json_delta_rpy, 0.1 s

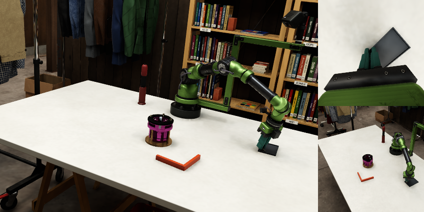R 216 460 24, -17 -24 -96, -83 55 0, 7. Camera 1676 620 633, -86 -40 -32, -45 89 9

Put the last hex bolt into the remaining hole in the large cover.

{"arm": {"position": {"x": 0.9, "y": -0.6, "z": 4.9}, "rotation": {"roll": 0.1, "pitch": -0.2, "yaw": -0.3}, "grip": 0.00}}
